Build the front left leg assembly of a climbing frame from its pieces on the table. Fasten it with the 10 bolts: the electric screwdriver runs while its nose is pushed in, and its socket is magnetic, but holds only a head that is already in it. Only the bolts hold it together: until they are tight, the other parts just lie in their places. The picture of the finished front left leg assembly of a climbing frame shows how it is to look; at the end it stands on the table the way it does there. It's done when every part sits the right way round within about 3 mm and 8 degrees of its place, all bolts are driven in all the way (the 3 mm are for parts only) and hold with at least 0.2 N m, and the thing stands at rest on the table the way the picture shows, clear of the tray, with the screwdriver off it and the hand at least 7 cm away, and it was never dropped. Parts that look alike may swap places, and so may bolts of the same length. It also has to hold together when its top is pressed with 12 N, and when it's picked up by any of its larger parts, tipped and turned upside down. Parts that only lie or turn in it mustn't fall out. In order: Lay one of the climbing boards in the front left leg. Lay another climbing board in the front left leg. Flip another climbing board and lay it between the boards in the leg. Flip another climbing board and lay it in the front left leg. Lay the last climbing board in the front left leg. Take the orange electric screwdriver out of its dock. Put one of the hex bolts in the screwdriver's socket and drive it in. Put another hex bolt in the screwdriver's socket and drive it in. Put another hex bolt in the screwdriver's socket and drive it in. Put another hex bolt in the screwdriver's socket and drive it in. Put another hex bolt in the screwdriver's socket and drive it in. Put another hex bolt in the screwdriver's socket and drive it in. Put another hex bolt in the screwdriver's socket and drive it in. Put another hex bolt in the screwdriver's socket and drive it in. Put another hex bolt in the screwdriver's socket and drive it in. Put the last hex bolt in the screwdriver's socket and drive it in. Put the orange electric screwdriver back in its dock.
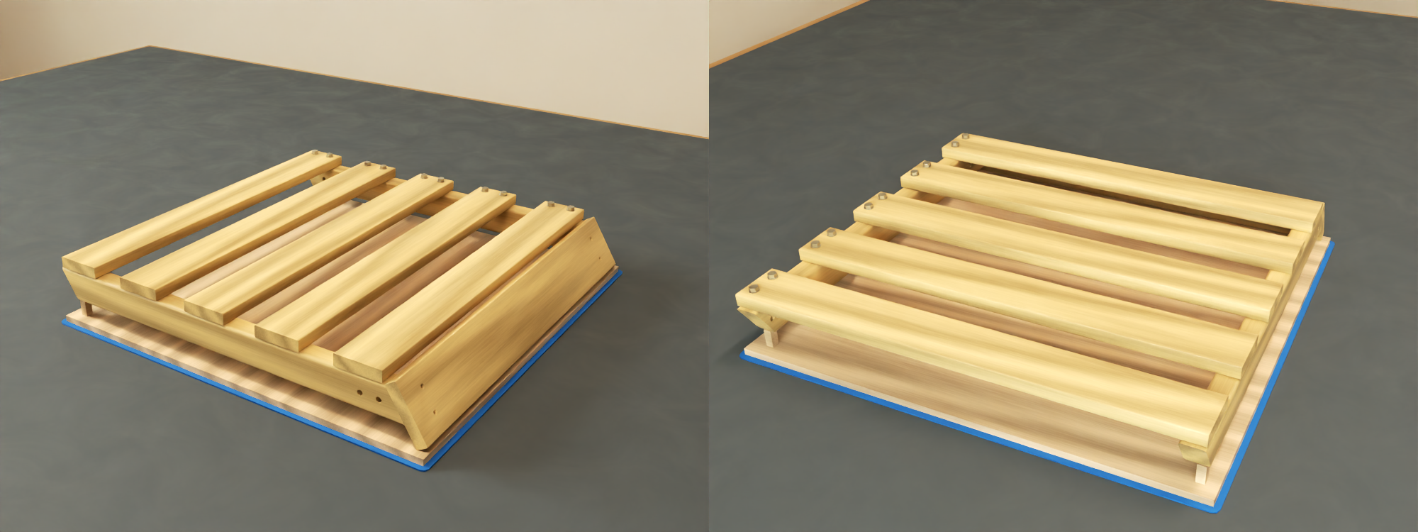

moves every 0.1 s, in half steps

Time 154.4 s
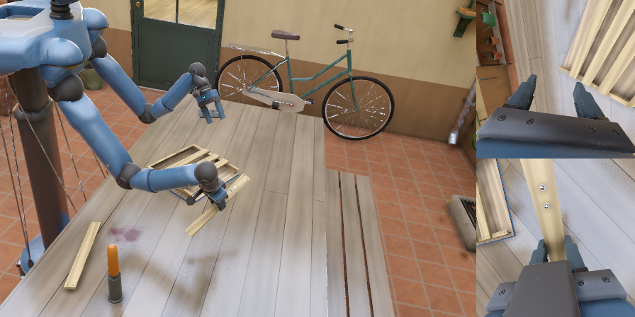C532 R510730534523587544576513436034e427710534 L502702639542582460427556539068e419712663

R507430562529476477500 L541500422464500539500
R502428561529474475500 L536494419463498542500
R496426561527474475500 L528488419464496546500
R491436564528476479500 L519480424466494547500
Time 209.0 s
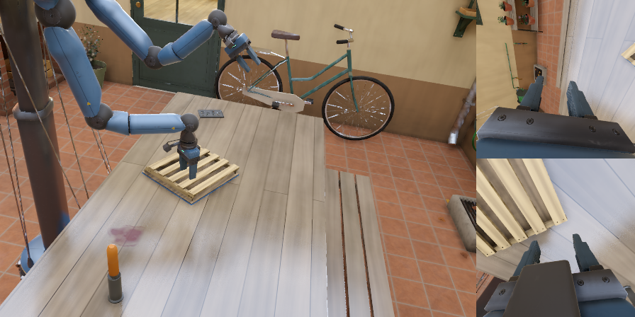C532 R477732574502600501559499420062e396667561 L533633635570570487434571524044e428640652

R525478406500512498500
R520478403500512498500
R516480402498512500500
R512482403498512500500
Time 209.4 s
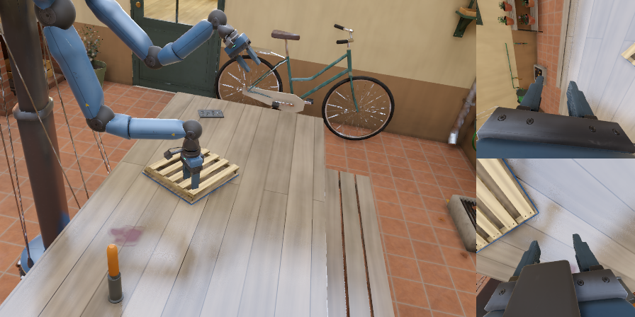C532 R482727552503600500552499415062e399666556 L533633635570570487434571524044e428640652

R506482402498512499500
R499480400498512499500
R493478401498512499500
R489476400498512500500
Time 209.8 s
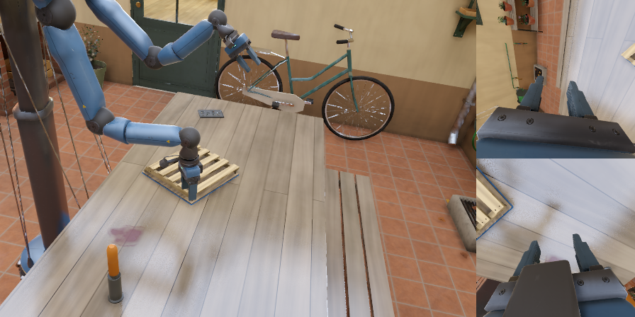C532 R481723530504600499544498410062e400665550 L533633635570570487434571524044e428640652

R485476401498512500500
R481478402498510499500
R475480403498510499500
R472480406498512500500
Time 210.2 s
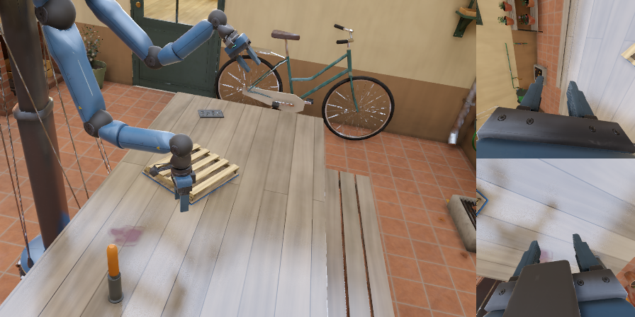C532 R477718509504600498536497407062e401665543 L533633635570570487434571524044e428640652

R466480407498512500500
R462480408498510500500
R458478409498510500500
R453478413498512499500
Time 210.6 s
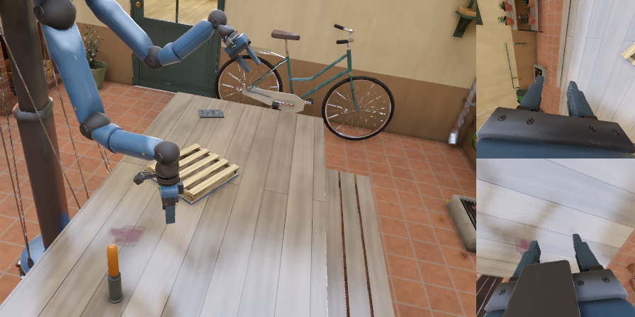C532 R468714488504600497528496404062e401663537 L533633635570570487434571524044e428640652

R445478416498512499500
R442478419498510500500
R438478420498510500500
R434478423498512500500
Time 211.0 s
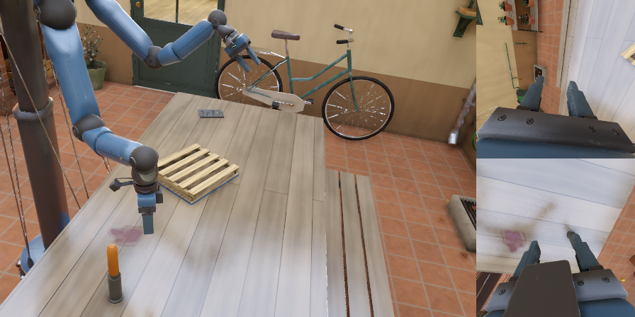C532 R455709470504600496520495402062e398663530 L533633635570570487434571524044e428640652

R431480428498512500500
R429480433498510500500
R430482439499510502500
R438488447500508502500
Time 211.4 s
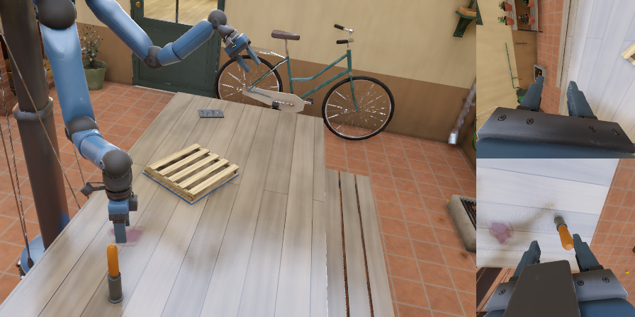C532 R440705456504600495512495401062e394662524 L533633635570570487434571524044e428640652

R453504460502506501500
R475530471505504505500
R491542481506502507500
R502538489505502505500
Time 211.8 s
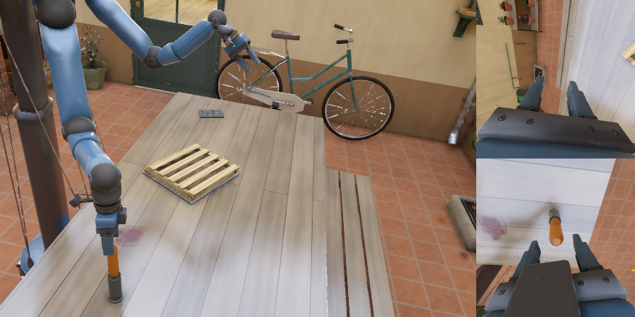C532 R435711450500600499510499401062e394660519 L533633635570570487434571524044e428640652

R503526495
hold
R499500502500500500500
R499498502
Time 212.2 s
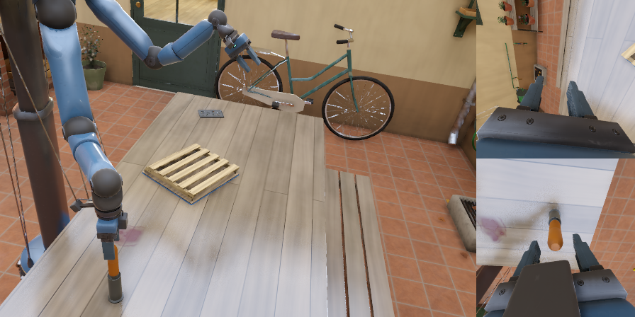C532 R436714449500600500509500400062e394659518 L533633635570570487434571524044e428640652

hold
hold
hold
hold
R500500500
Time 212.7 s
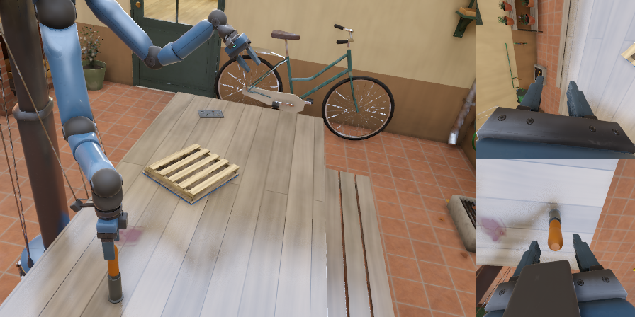C532 R436714449500600500509500400062e394659518 L533633635570570487434571524044e428640652

hold
hold
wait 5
R498504500
R498516500
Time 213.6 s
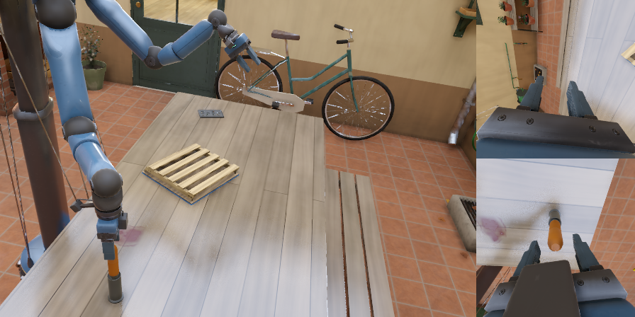C532 R436714449500600500509500400062e394659518 L533633635570570487434571524044e428640652

R500524502500500500484
R500524502
R500524500
R500526500
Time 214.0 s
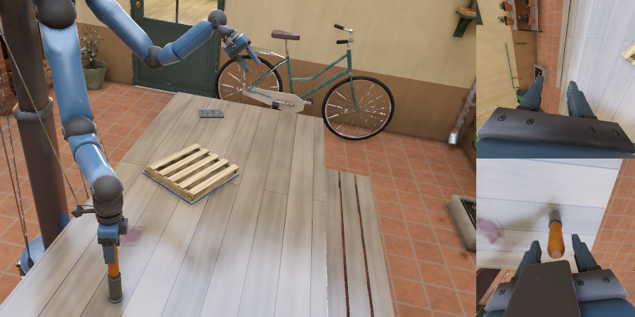C532 R436720450500600500509500400051e394659518 L533633635570570487434571524044e428640652

R500526500
R498526500
R498526500
R500526500
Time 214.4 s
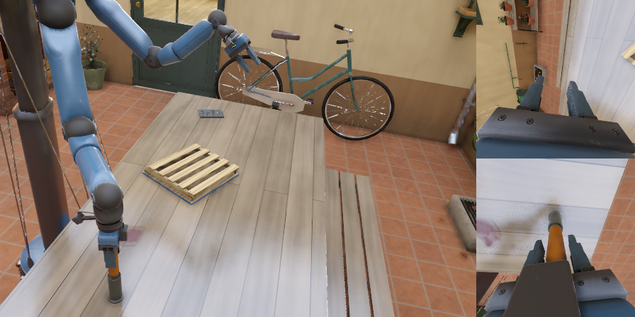C532 R435726450500600500509500400046e394659518 L533633635570570487434571524044e428640652

R500526500
R498526500
R498522500
R500514500
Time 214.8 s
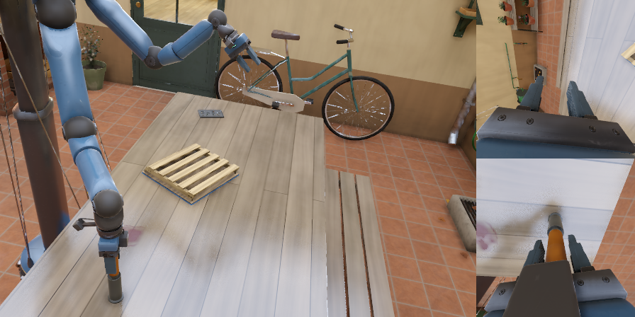C532 R435731450500600500509500400046e395659518 L533633635570570487434571524044e428640652

R500508500
hold
R500502500
R500502500500500500460
R500502500500500500460
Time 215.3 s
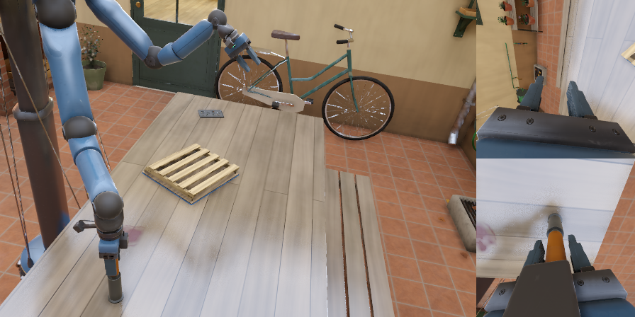C532 R435732449500600500509500400046e395658517 L533633635570570487434571524044e428640652

R500502500500500500460
R500502500500500500460
hold
hold
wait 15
